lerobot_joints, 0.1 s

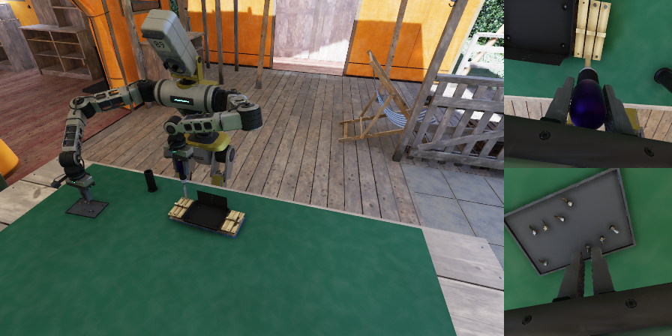R joints 79 51 -103 80 -93 68 33, 489 -321 37, 0 0 -100, -4 -100 0, 11. L joints 104 36 -105 121 -83 79 76, 350 105 194, 0 0 -100, -11 -99 0, 35. Torso joints 405. Base. Camera 1111 638 852, -78 -23 -59, -30 95 2
{"right_j1.pos": 79.3, "right_j2.pos": 50.7, "right_j3.pos": -103.3, "right_j4.pos": 80.0, "right_j5.pos": -93.5, "right_j6.pos": 68.0, "right_j7.pos": 33.2, "right_grip.pos": 10, "left_j1.pos": 104.3, "left_j2.pos": 36.4, "left_j3.pos": -104.6, "left_j4.pos": 121.3, "left_j5.pos": -83.4, "left_j6.pos": 78.7, "left_j7.pos": 76.3, "left_grip.pos": 31, "t1.pos": 405.3, "forward.pos": 0.0, "left.pos": 0.0, "turn_left.pos": 0.0}

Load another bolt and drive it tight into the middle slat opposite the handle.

{"right_j1.pos": 78.2, "right_j2.pos": 49.9, "right_j3.pos": -103.4, "right_j4.pos": 78.8, "right_j5.pos": -93.7, "right_j6.pos": 67.0, "right_j7.pos": 32.9, "right_grip.pos": 10, "left_j1.pos": 104.4, "left_j2.pos": 36.4, "left_j3.pos": -104.6, "left_j4.pos": 121.3, "left_j5.pos": -83.3, "left_j6.pos": 78.8, "left_j7.pos": 76.3, "left_grip.pos": 0, "t1.pos": 405.4, "forward.pos": -0.1, "left.pos": 0.0, "turn_left.pos": 0.0}
